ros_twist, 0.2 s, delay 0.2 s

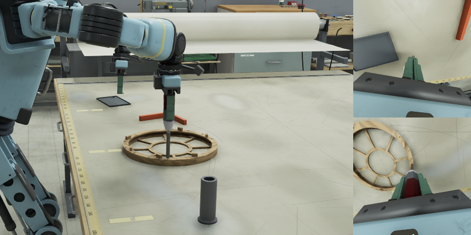R 424 -347 164, 0 0 -100, -9 -100 0, 32. L 386 323 75, -9 -24 -97, -13 -96 25, 2. Base. Camera 29 -1913 620, 25 93 -28, 97 -25 2

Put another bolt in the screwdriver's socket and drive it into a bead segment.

right_twist: {linear: {x: -0.003, y: 0.002, z: -0.005}, angular: {x: 0.00, y: 0.00, z: 0.00}}
right_gripper: {position: 0.000}
left_twist: {linear: {x: 0.050, y: -0.096, z: 0.027}, angular: {x: -0.57, y: -0.10, z: -0.67}}
left_gripper: {position: 0.000}
cmd_vel: {linear: {x: 0.000, y: 0.000}, angular: {z: 0.00}}
